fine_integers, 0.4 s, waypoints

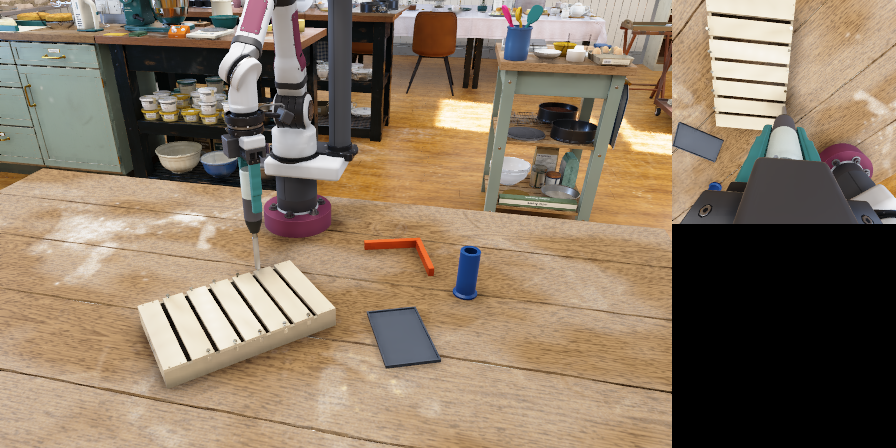R 291 5 954, 0 1 -100, -72 -69 -1, 35. Camera 1113 360 1376, -86 -20 -47, -23 97 0
29147,503,95356,-28808,12353,-34,3480

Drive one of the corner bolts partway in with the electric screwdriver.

29381,609,95360,-28861,12375,-62,105
